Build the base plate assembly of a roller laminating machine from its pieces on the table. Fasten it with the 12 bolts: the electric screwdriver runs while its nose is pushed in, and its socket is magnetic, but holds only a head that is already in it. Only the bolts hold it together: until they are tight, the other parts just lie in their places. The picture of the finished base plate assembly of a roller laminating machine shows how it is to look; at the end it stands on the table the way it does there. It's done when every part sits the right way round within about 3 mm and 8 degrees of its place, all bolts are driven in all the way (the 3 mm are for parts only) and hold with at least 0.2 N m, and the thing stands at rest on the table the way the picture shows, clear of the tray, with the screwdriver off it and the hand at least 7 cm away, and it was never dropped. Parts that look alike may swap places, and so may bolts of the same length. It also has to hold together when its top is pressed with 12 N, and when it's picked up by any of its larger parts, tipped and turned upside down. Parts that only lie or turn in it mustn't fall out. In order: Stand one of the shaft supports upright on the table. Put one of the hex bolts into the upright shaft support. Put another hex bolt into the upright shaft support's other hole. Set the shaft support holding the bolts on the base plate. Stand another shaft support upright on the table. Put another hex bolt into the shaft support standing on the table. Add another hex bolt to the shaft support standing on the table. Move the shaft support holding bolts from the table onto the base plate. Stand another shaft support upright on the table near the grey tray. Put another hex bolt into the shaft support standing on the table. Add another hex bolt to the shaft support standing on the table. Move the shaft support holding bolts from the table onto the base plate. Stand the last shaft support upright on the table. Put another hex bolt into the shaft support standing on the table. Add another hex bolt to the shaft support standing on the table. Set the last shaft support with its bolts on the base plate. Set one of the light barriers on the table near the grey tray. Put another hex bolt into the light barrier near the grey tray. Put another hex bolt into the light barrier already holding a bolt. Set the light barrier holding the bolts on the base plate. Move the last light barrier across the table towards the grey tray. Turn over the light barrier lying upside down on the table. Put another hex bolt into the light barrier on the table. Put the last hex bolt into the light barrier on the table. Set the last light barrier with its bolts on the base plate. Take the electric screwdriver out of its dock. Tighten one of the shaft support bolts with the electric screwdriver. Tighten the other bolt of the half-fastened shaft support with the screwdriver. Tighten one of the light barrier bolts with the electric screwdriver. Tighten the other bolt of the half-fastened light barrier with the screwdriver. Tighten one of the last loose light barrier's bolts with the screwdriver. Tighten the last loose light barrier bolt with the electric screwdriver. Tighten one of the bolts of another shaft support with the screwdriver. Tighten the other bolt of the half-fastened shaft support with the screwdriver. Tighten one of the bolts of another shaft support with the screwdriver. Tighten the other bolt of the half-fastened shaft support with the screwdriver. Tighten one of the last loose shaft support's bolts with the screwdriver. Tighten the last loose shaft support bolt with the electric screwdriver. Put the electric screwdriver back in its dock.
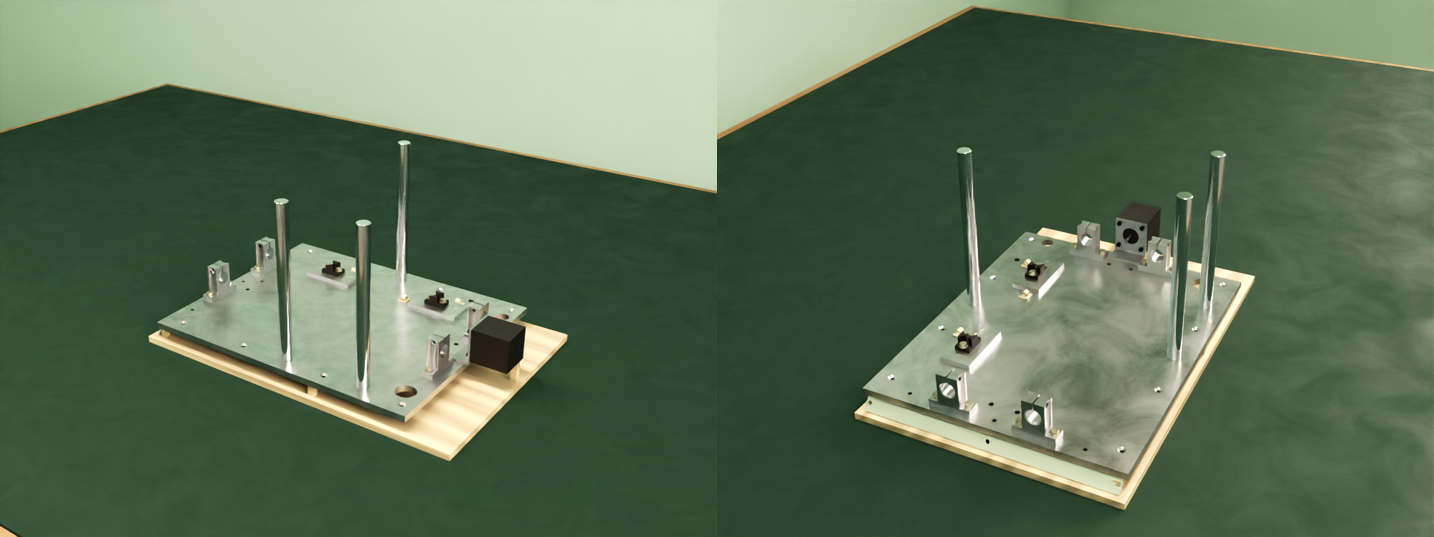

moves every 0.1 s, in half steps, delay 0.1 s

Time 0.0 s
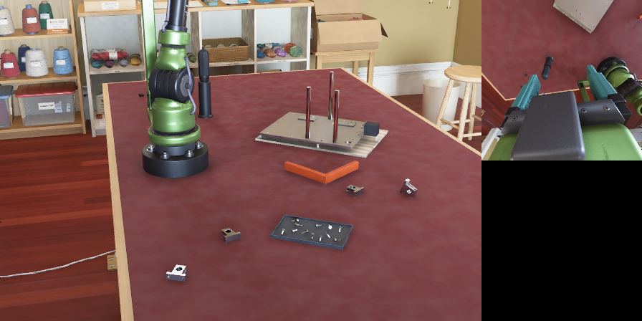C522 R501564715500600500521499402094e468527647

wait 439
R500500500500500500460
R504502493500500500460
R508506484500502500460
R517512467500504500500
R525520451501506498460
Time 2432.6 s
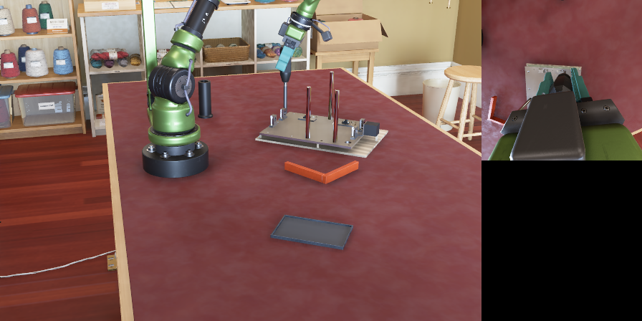C522 R531612709463593508524501597037e490539661

R499498502
R497498500
hold
R500500500
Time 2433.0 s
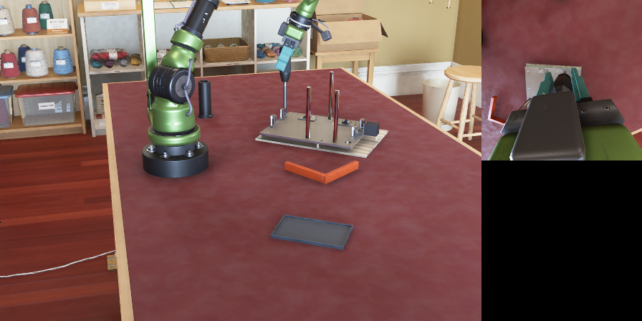C522 R530612709464593508524501597037e490539661

hold
R503502500
hold
R500504500
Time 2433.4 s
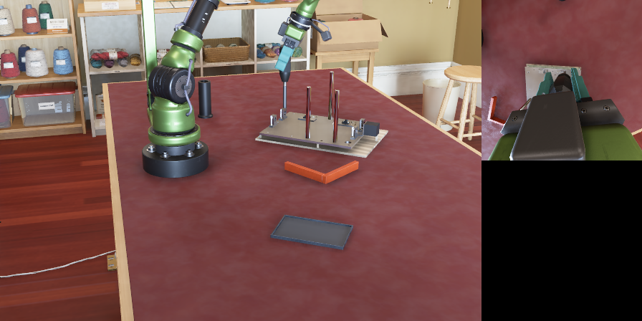C522 R531612709463593508524501597037e490539661

R500504500
hold
hold
hold
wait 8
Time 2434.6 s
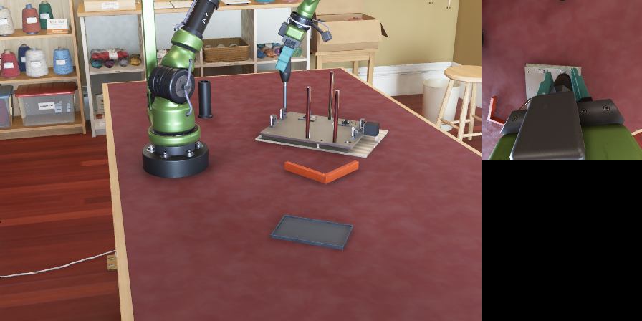C522 R531612709463593508524501597037e490539661

hold
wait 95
R500504500
R500506500
hold
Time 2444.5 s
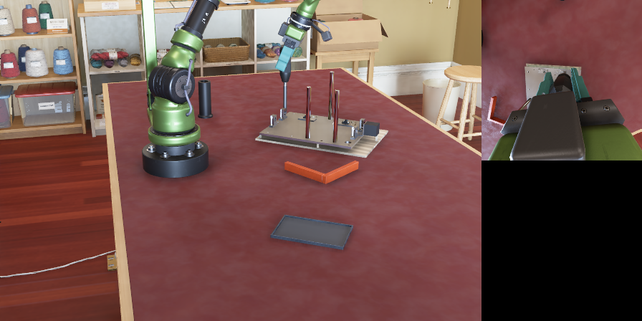C522 R531612709463593508524501597037e491539661

R500508500
hold
hold
R499506502
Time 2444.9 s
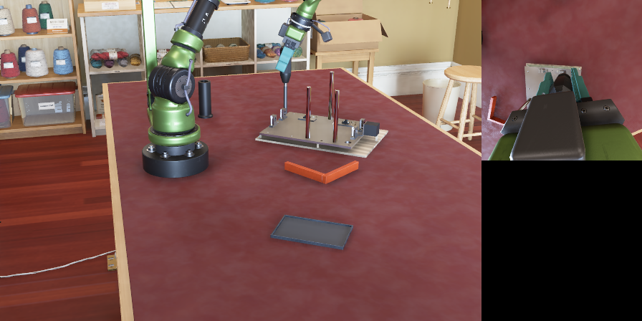C522 R531613709463593508524501597037e490539661

hold
R499506502
hold
R499506502
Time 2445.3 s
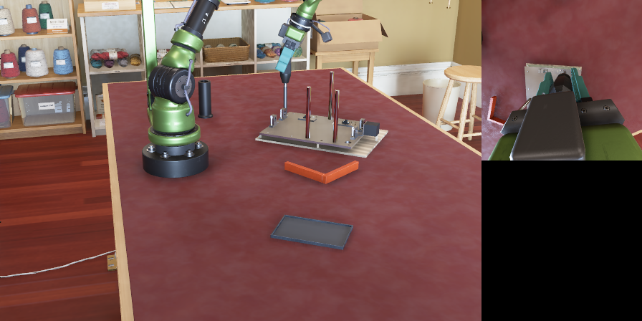C522 R531613709463593508524501597037e491539662

hold
R500508500
hold
hold
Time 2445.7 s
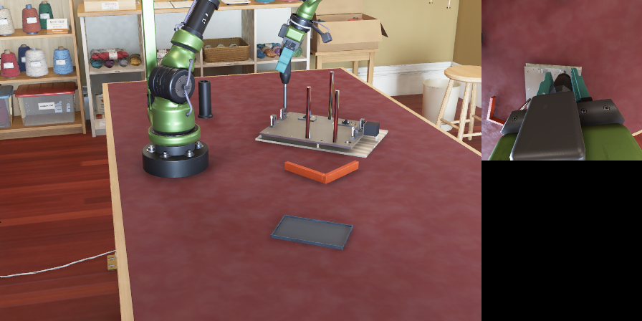C522 R531613709463592508523501597037e491539662

hold
hold
R500506500
R500508500
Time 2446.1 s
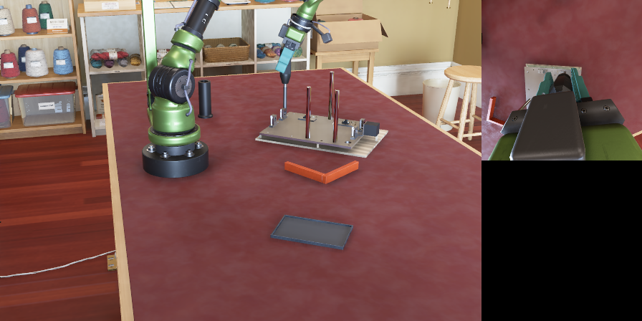C522 R531614709463592508524501597037e491539662

hold
hold
hold
R500508500
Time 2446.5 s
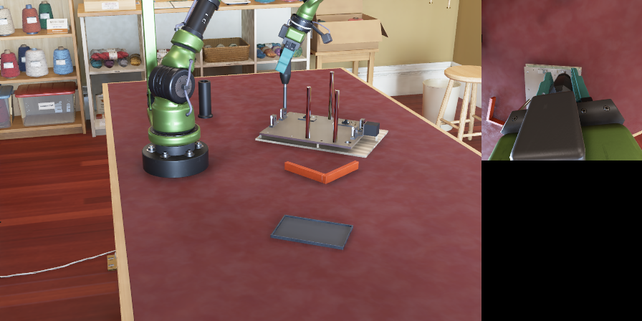C522 R531614709463592508524501597037e491539662

hold
hold
hold
R500508500
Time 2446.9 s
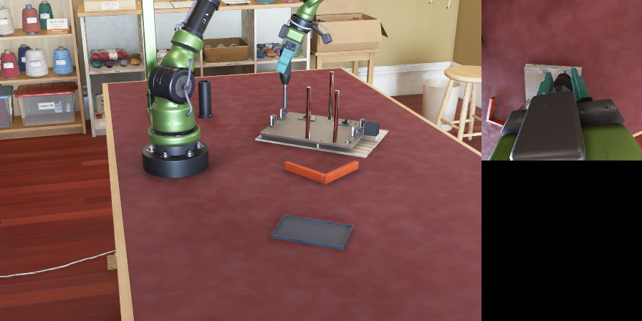C522 R531614709463592508524501597037e491539662

hold
R500508500
hold
R500508500
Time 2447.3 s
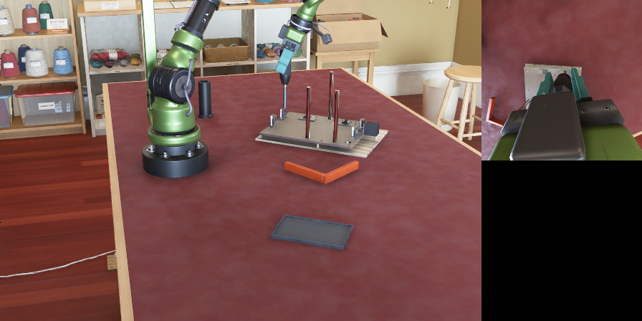C522 R531614709463592508524501597037e491539662

hold
R500508500
hold
R500508500
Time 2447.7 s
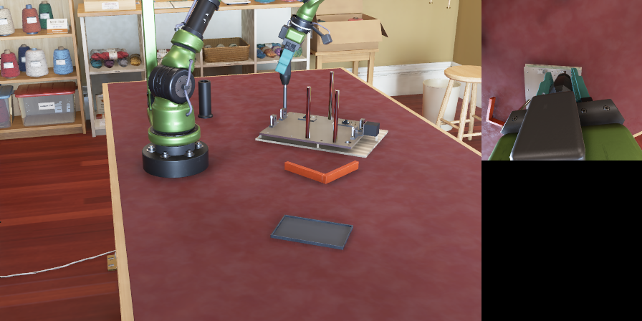C522 R531614709463592508524501597037e491539662

hold
hold
R500508500
hold
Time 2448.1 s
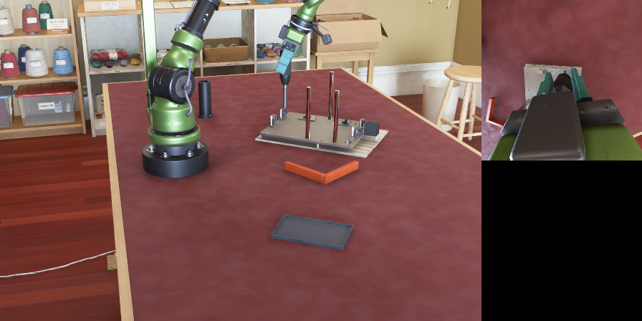C522 R531614709463592508524501597037e491539662

hold
R500510500
hold
R500508500
